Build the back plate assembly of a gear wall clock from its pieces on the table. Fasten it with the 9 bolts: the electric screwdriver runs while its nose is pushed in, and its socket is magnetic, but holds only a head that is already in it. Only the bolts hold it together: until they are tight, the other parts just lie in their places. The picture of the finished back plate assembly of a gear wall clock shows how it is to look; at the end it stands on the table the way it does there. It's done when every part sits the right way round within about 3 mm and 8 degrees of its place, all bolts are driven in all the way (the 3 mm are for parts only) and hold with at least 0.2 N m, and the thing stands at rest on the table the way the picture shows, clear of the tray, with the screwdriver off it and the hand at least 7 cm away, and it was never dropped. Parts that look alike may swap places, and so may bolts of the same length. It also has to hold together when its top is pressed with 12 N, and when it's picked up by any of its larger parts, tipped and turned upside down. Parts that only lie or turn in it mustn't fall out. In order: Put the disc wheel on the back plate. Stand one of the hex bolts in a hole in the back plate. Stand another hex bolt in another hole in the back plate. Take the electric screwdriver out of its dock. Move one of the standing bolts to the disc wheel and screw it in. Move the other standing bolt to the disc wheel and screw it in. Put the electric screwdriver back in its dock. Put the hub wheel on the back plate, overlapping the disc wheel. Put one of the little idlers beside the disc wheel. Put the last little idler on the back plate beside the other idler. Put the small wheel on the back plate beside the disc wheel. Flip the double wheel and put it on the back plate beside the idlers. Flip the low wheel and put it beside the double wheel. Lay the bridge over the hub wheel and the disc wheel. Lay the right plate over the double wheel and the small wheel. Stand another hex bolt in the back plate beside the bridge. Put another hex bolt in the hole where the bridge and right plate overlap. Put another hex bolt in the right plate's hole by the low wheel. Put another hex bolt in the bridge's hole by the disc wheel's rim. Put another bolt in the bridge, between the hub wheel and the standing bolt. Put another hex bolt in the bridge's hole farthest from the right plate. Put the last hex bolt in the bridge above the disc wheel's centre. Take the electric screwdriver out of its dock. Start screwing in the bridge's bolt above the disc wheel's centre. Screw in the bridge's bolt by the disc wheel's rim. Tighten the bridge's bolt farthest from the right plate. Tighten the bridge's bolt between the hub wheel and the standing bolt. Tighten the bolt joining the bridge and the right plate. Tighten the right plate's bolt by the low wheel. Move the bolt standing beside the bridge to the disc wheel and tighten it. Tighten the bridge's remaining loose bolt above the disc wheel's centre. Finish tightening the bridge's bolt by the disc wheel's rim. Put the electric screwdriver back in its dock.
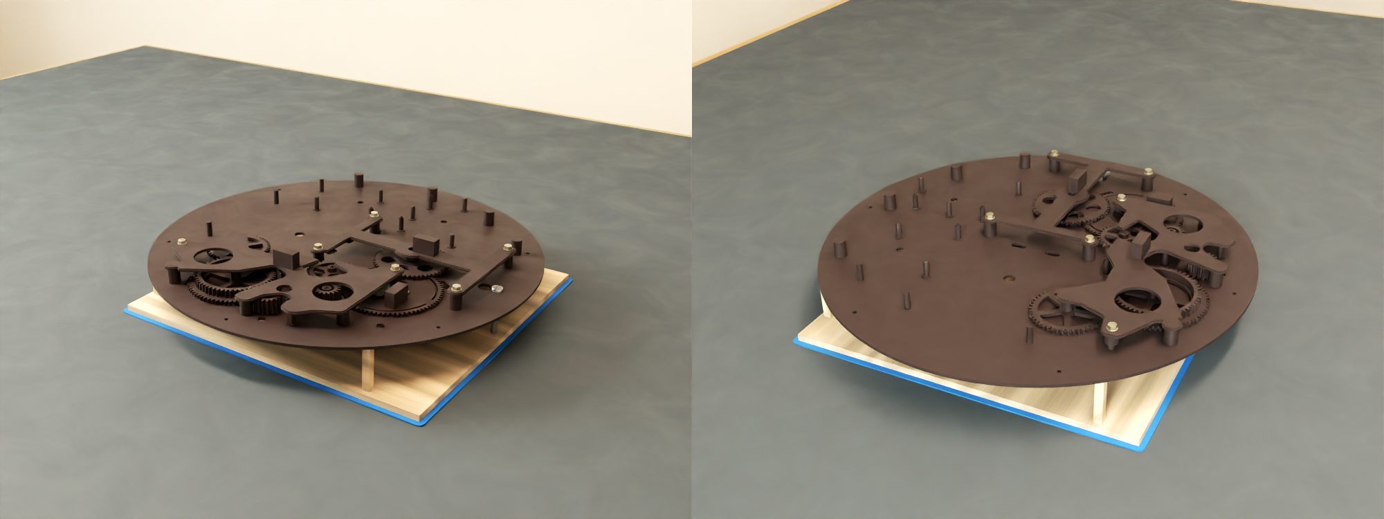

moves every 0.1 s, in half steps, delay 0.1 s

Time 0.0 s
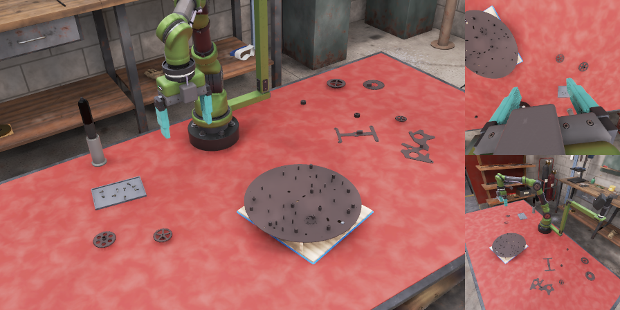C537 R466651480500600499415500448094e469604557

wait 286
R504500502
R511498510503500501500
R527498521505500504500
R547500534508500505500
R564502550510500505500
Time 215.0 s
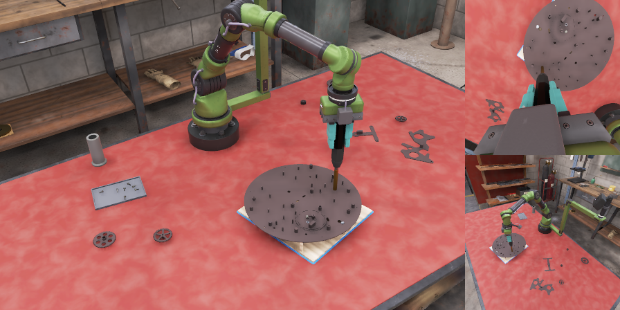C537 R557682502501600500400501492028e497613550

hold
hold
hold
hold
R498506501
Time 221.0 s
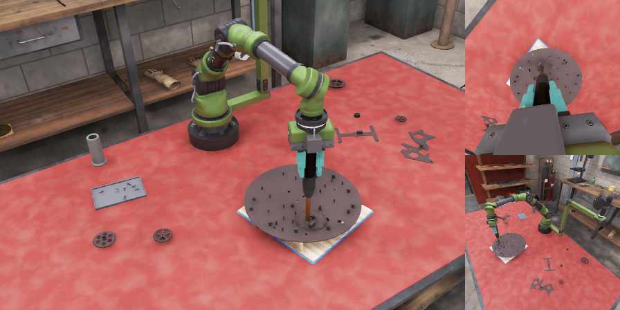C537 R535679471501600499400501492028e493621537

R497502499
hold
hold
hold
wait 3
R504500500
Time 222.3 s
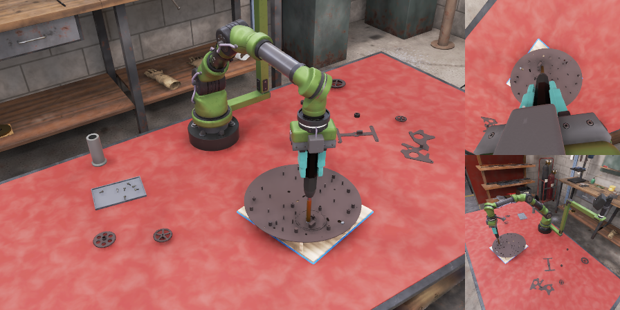C537 R536680471500600499400500492028e494621536

R496500500
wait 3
R500500500
hold
R501496497
R501494494
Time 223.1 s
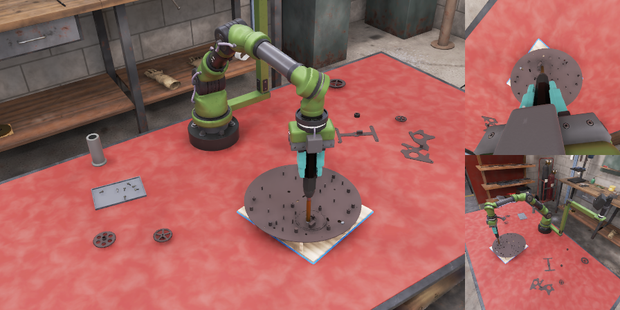C537 R536680471501600499400500492028e493621536

R501496494
hold
R501500497497500499500
hold
R501498497
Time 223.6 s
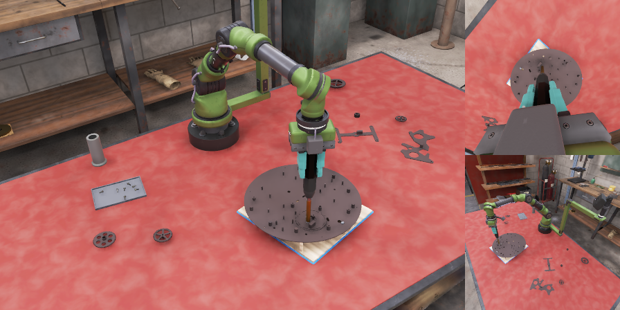C537 R536680470500600500400500492028e494622536

hold
hold
R502498499
R500498504
R500500512
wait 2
R502500499
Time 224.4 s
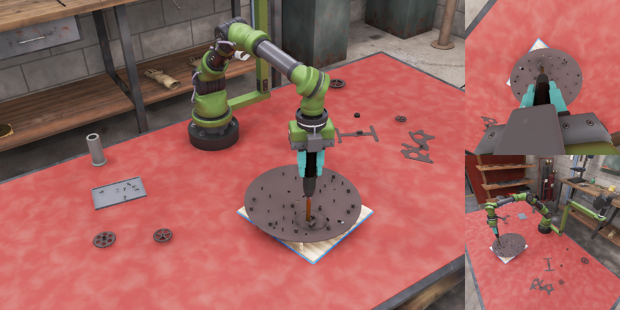C537 R536680471500600498400500492028e493620537

R501500497
R501500497
hold
hold
hold
hold
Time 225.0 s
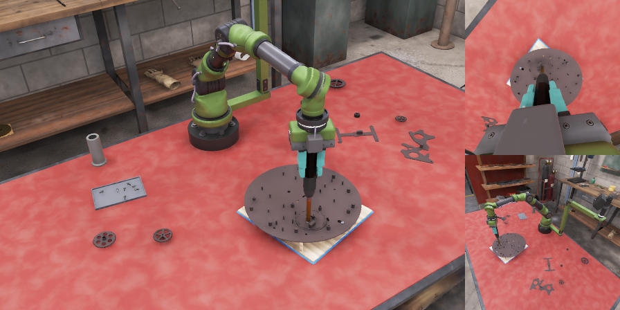C537 R536680471500600498400500492028e493621537

hold
R502504499
R502506499
R502510499
R500512500
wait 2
R502510499
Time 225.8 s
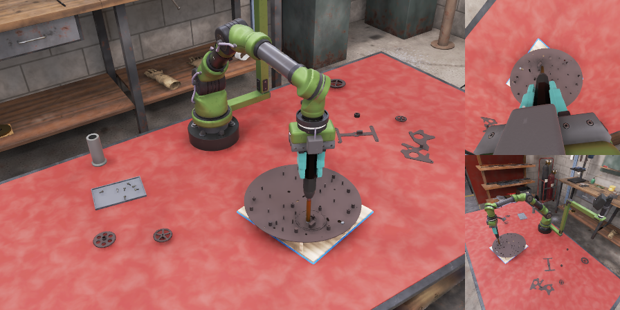C537 R536680471500600498400500492028e493621537

R502508499
R502506499
hold
hold
hold
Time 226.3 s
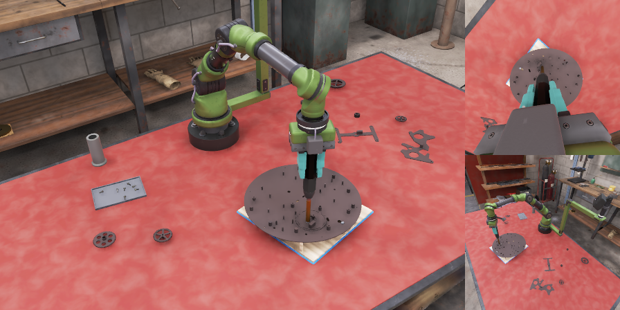C537 R536681471500600499400500492028e493621536

hold
hold
hold
hold
hold
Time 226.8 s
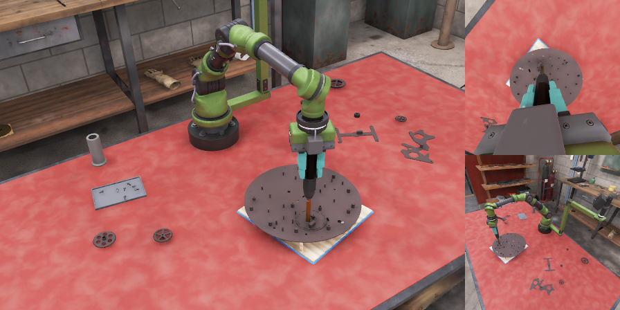C537 R536681471500600499400500492028e493621536

hold
hold
hold
hold
hold
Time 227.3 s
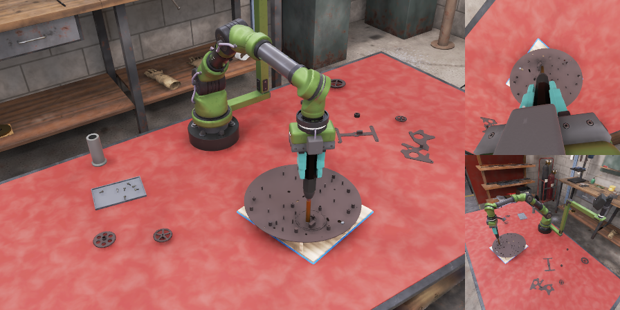C537 R536681471500600499400500492028e493621536

hold
hold
hold
hold
hold
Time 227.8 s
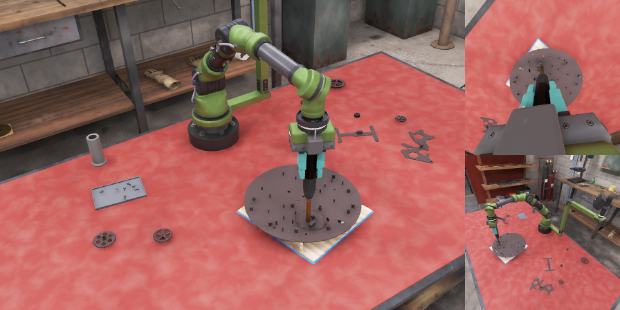C537 R536681471500600499400500492028e493621536

R502506499
hold
R502508499
hold
R502508499
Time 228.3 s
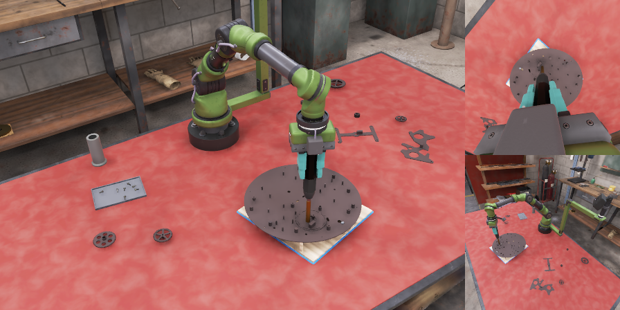C537 R536681471500600499400500492028e493621536

R502510499
hold
R501510497
hold
hold
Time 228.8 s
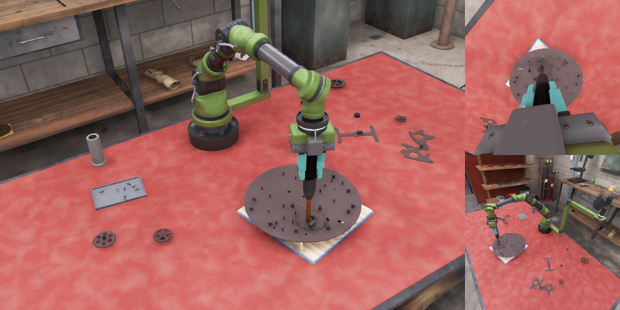C537 R536682471500600499400500492028e493621536

hold
hold
hold
hold
hold
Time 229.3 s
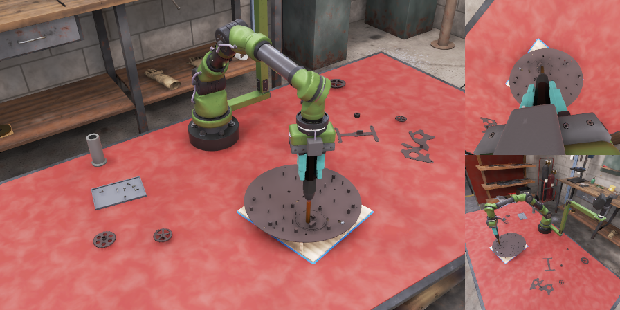C537 R536682471500600499400500492028e493621536

hold
hold
hold
hold
hold
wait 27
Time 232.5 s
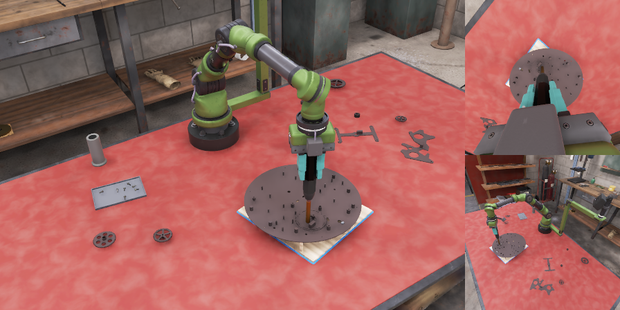C537 R536682471500600499400500492028e493621536

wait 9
R502500499
R502490499
R500472500
R494448501
R477432505
R457434510e470474516
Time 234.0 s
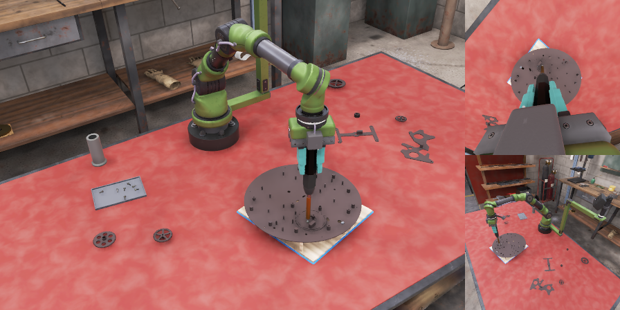C537 R534672471501600499400500492028e492620538

R432446516
R413462524
R403480533
R398492540
R400498544
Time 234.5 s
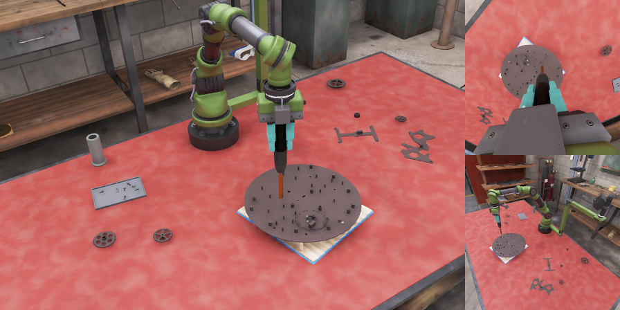C537 R513664478501600498400501492028e478607551

R400496544
R401496545
R404496546
R404498551
R405498555
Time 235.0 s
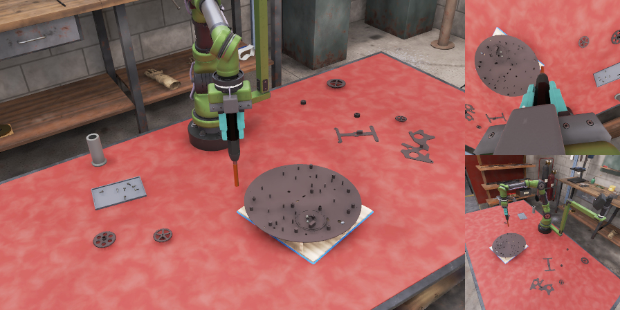C537 R484663492501600498400501492028e471600569

R406496554
R406496549
R407498551
R408500557
R408502557
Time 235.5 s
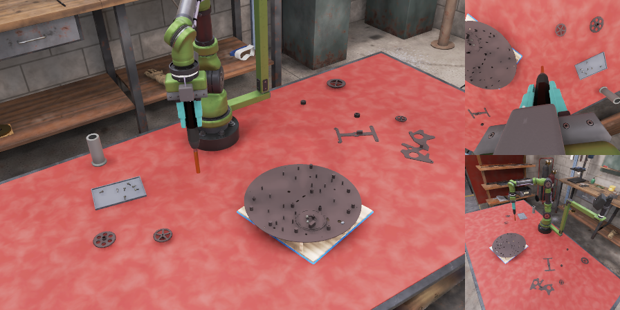C537 R461663506501600498400500492028e469598585

R406504557
R406502554503502501500
R407496551
R407494551501502502500
R406494554500504500500
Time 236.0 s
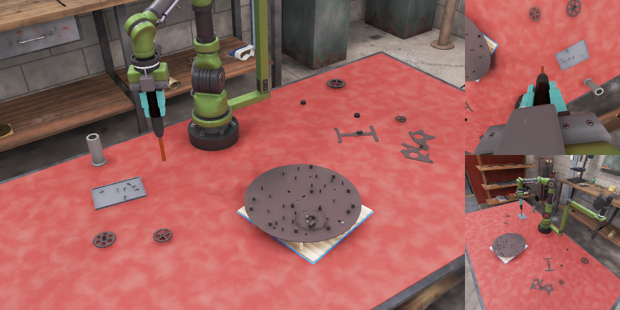C537 R435664521500600499400500493028e469598591

R405496555500504500500
R402498554
R406498554501504502500
R411498554
R411500554501504502500
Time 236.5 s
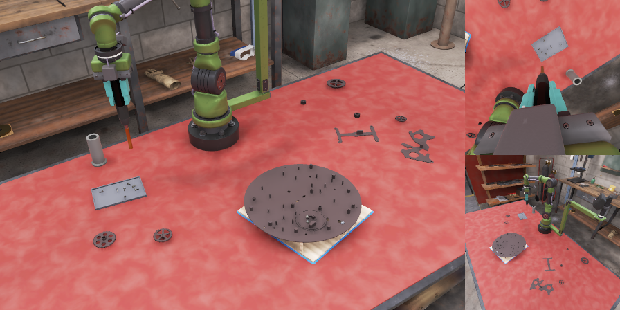C537 R409663536501600499400500497028e467598587

R406502554
R405502552500504500500e469506446
R410500552
R426496544e471512438
R443498538501502502500
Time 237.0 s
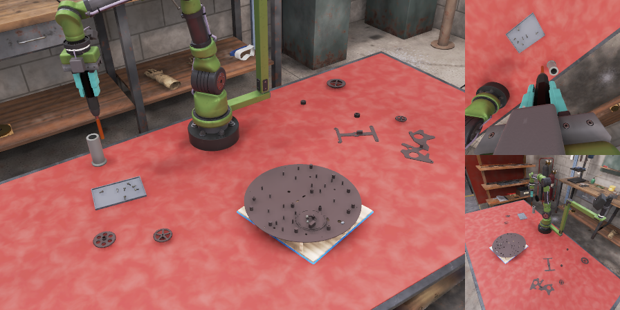C537 R385664551501600499400501499028e457600573

R469500519e484510467
R486504511
R496502500
R498500501
hold
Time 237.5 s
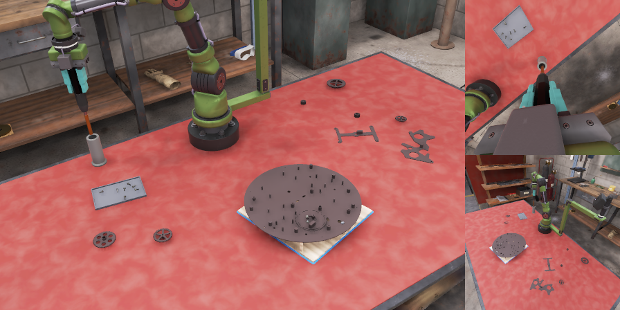C537 R379664556500600500400500500028e455601568

hold
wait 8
R500504500
R500510500
R500518500
R500526500
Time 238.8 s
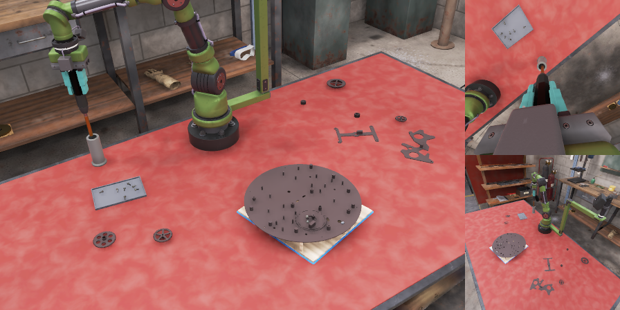C537 R379667556500600500400500500028e455602568

R502540499
R502554499e497506483
R500562500e494510468
R498560501
R498548501e491510475
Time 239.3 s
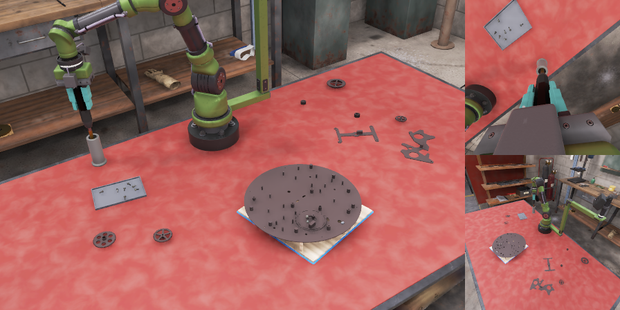C537 R379682555500600500400500500028e453604562

R498532501
R500522500
R503520501
R502516499
R500510500500500500522
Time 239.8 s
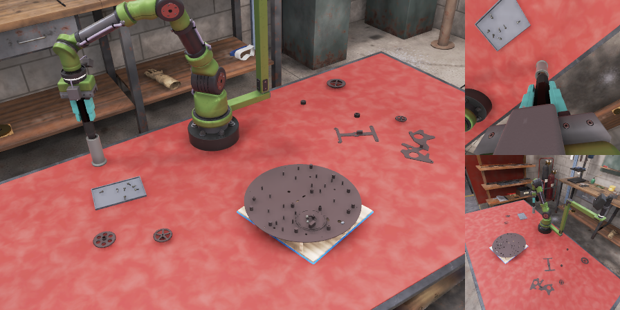C537 R379689556500600500400500500028e452605559

R500506500
hold
hold
hold
hold
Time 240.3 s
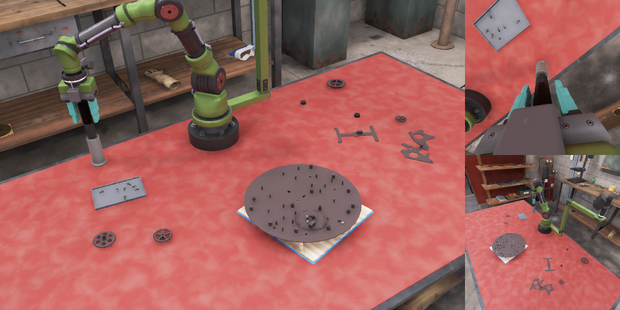C537 R379690556500600500400500500050e451605559

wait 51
R500496500
R500490500
R500476500500500500476
R502458499
R502444499
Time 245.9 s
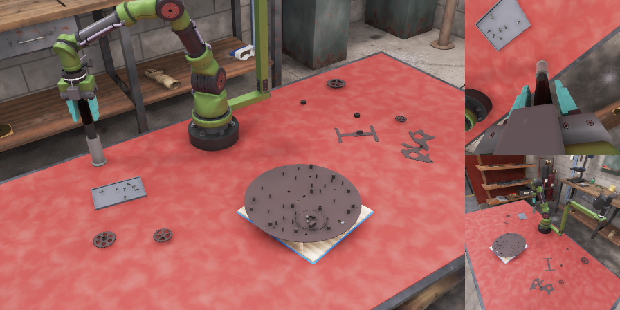C537 R379686555500600500400500500050e453604561

R503434501
R501434502
R498440501
R498458497
R501476487
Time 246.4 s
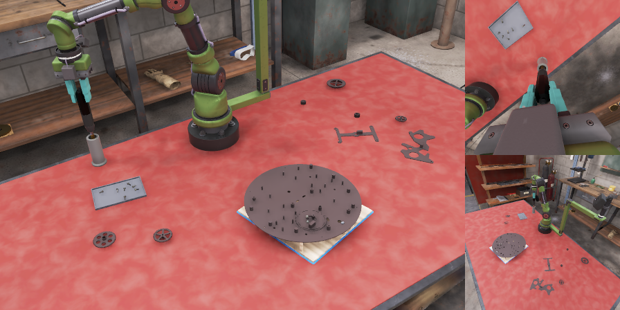C537 R379670556500600500400500500028e455602566

R508490471
R518498449
R524506426e515504479
R532514407
R496496519500500500500
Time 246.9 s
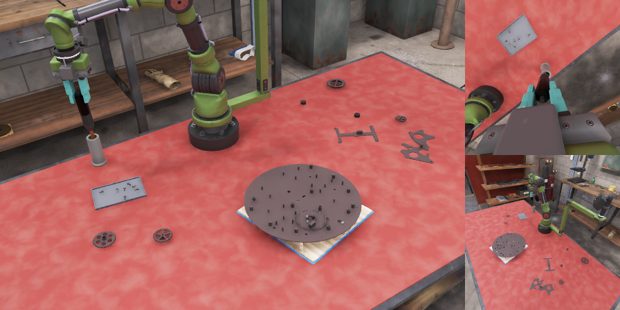C537 R383669542500600500400500500029e458603562

R481490559499500498506
hold
R500500500
hold
R501496502
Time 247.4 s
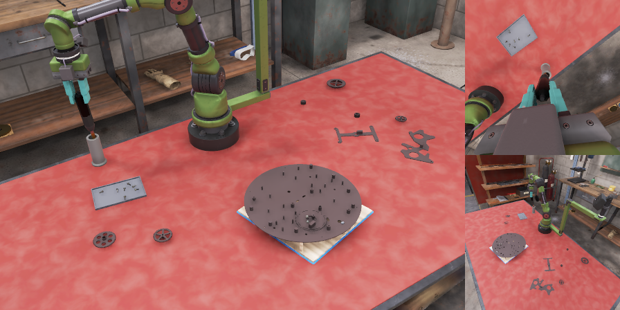C537 R381668547500600500400500500029e457602564

hold
hold
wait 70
R500498500502500499504
hold
hold
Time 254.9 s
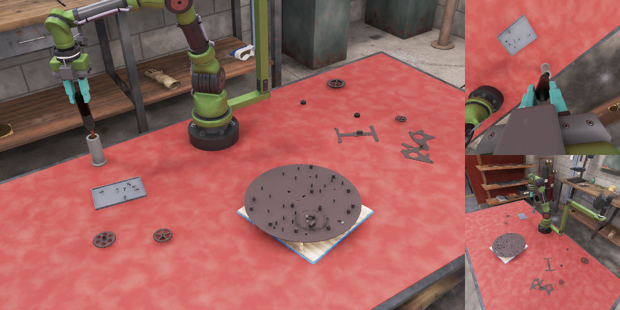C537 R381668547500600500400500500029e457602564

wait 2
R499498503
R498498504500500500500
R497498507497500499500
R497498511494500499500
R499498513493500500500
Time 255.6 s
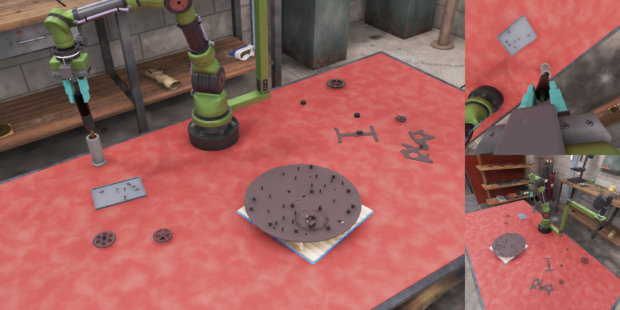C537 R381668548501600498400501500029e456602565

R497498511493500500500
R497498511493500500500
R497498511493500500500
R496496509493500500500
R496496512493500500500
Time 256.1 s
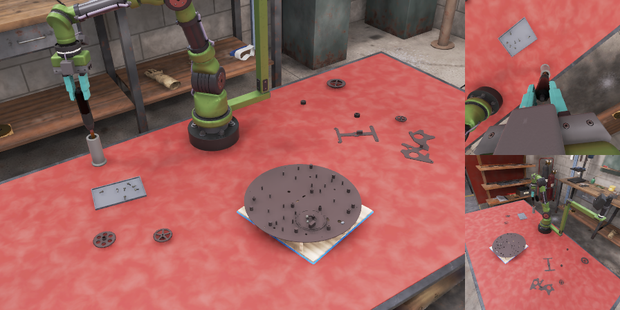C537 R380668551501600490400501500029e456601568

R497498514493500500500
R499498513492500498500
R499498513492500498500
R497498511493500500500e501500497
R498498508496500500500
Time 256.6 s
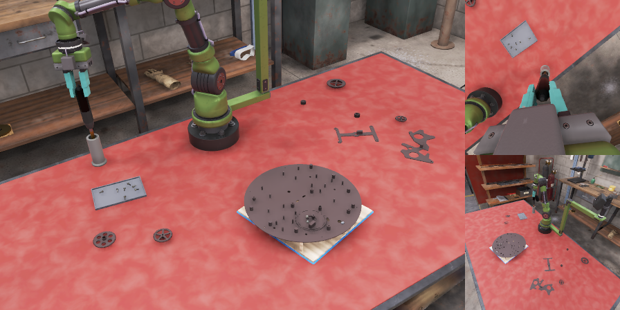C537 R380668555502598483400502500029e456601570

R499498506497500499500
R498498504497500499500
hold
hold
hold
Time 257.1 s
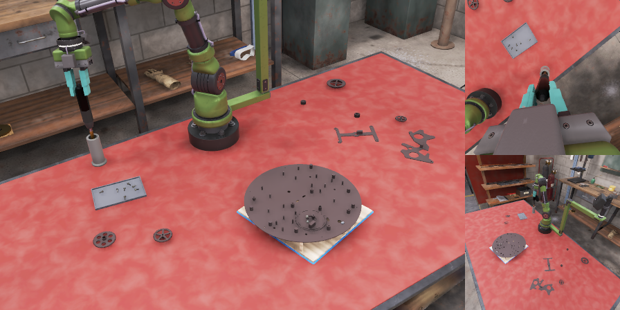C537 R379668556502598480400502500029e455601570

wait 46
R500502500
R500506500
R502514499
R502522499
R502524499
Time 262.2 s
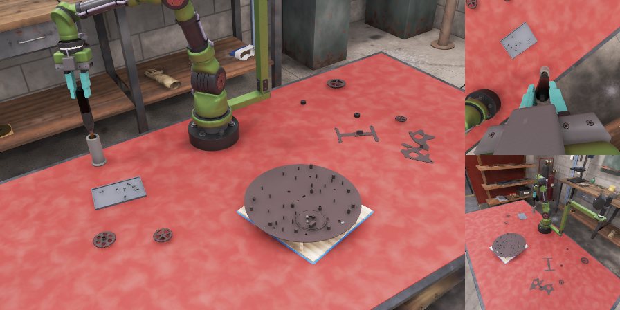C537 R379671555502598480400502500029e455601569

R500522500e497504483
R500518500
R499514498e498506482
R498512501
R500510500
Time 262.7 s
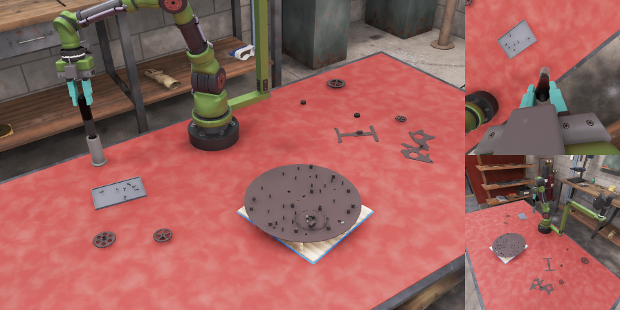C537 R379676555502598480400502500029e454603565

R498508501
R499504498
hold
R500500500
hold
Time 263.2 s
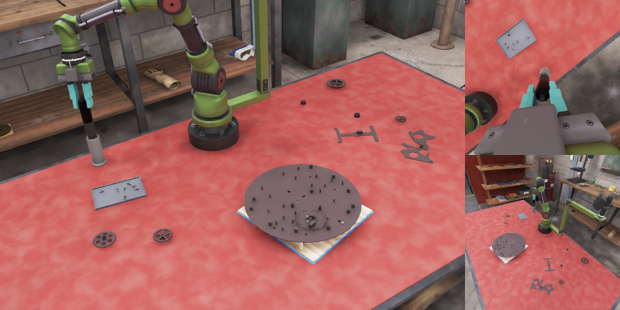C537 R379678555502598480400502500028e454603564

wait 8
R500500500500500500521
hold
hold
hold
hold
hold
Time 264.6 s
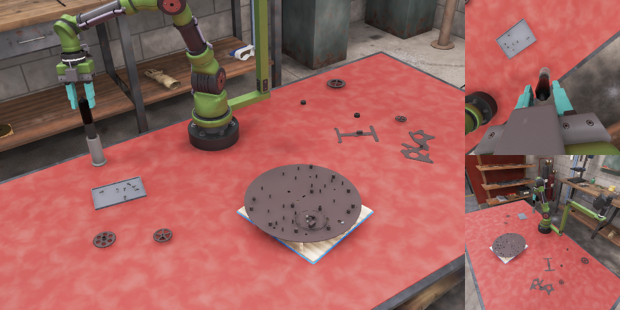C537 R379678555502598480400502500050e454603564

hold
R500500500
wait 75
R500492500
R499484498
R498470497
R497456499500500500493
R500456500
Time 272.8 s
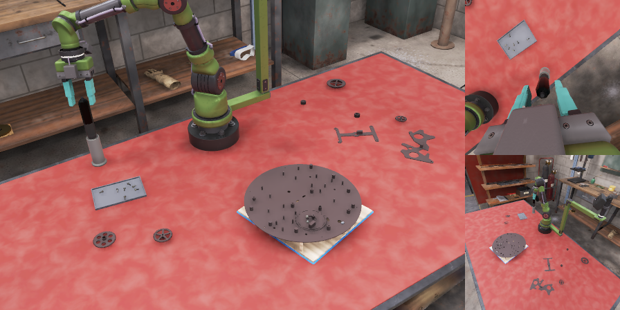C537 R379673555502598480400502500049e455602566

R502466499
R514482492503500501493
R526496481506500501500
R542502465510500501493
R555504449514500500500
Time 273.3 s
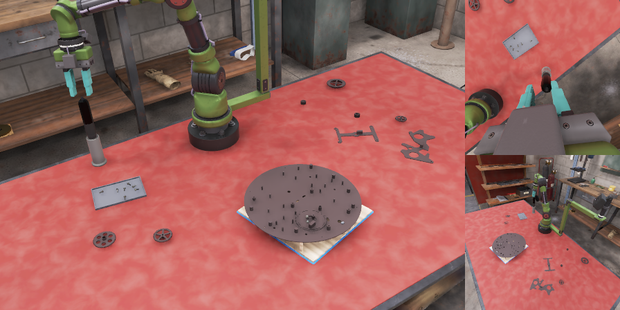C537 R383667552501599483400501500029e460600572

R562508433515500502500
R562514421515500502500e523498500
R552528413515496502500
R540542409513490501500
R530552408507480500503
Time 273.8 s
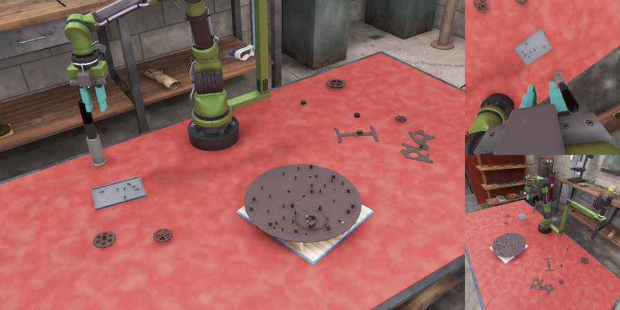C537 R398672531499600497400499497028e466601566

R521560409503466501500
R514566409500452500500
R509570409500442500494
R508570410498436501500
R509568409497432499500
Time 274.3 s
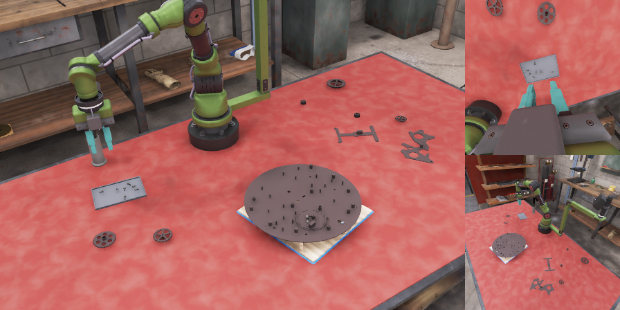C537 R403689506499600501409500458031e464610546

R508564408497430499505
R509562405498432501500
R506566409498434501500
R501574415497436499500e473562442
R500570429497446499500
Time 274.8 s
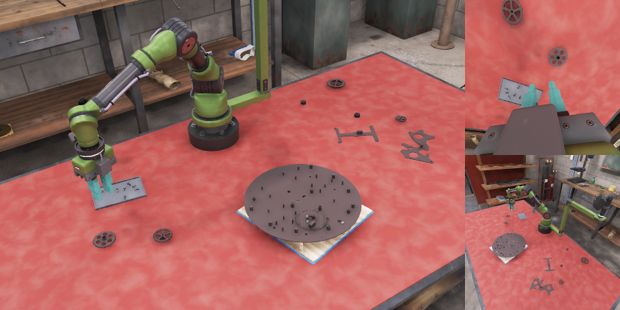C537 R405708481499600500452500413026e457624530

R504560446498458501500
R501542468498474501500
R499526487
R497512495
hold
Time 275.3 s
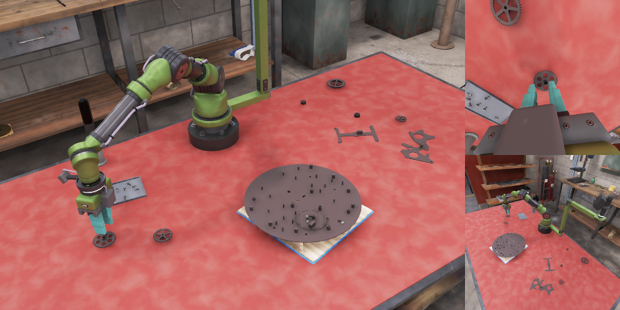C537 R405720471499600500476500403026e454632524

hold
hold
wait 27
R500502500
R499510498
R500520496500498500500
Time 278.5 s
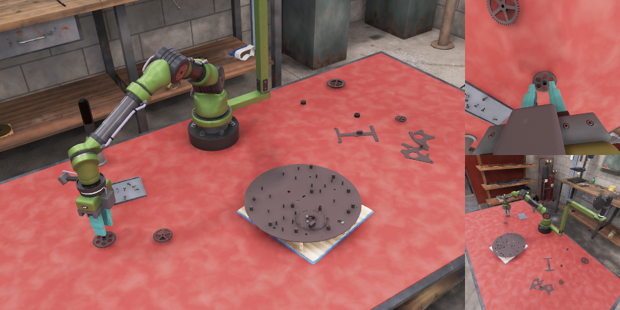C537 R405722471499600500476499403026e453633524

R500530496
R501534497499500498500
R499526498
R499514498
R502506499
